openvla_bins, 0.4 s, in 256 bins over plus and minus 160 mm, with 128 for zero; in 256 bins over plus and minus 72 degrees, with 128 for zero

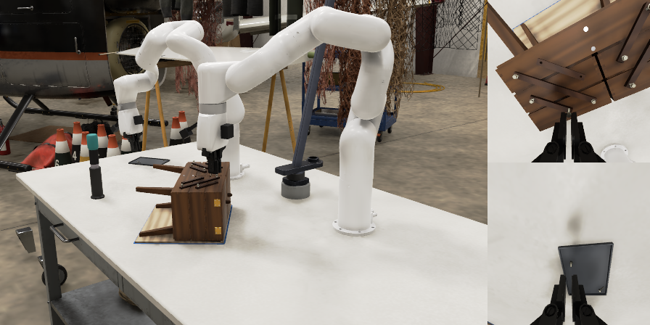R -458 -74 2310, 17 98 11, 48 -18 86, 8. L -82 6 1543, 2 96 28, 48 -25 84, 6. Camera 635, -2 -96 -27

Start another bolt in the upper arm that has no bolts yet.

128 139 133 128 129 128 26 128 128 128 128 128 128 0
